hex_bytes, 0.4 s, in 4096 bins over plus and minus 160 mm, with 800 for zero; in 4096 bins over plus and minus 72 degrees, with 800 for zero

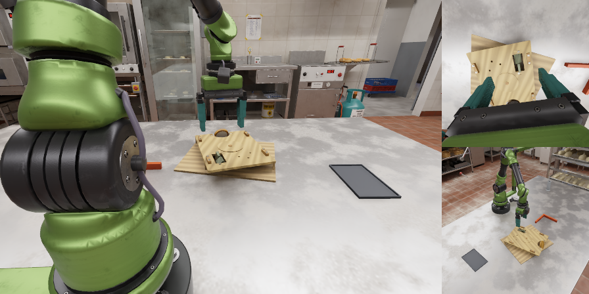R 1 177 520, 0 100 0, -97 0 -24, 94. Camera 314, -1 43 90, 100 1 0

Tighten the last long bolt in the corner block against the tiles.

96A7D254A800800800006
